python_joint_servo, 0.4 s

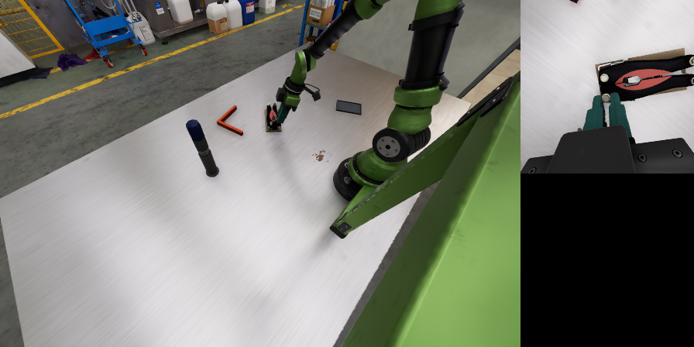R joints 15 20 8 123 10 36 -80, 374 -2 60, 16 20 -97, 74 -67 -2, 11. Camera 29 451 532, 38 -38 -84, -70 -71 0
arm.servo_j([0.257, 0.344, 0.138, 2.140, 0.170, 0.636, -1.398])
arm.gripper.move(0.011)

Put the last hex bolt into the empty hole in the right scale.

arm.servo_j([0.283, 0.363, 0.158, 2.152, 0.214, 0.596, -1.432])
arm.gripper.move(0.000)
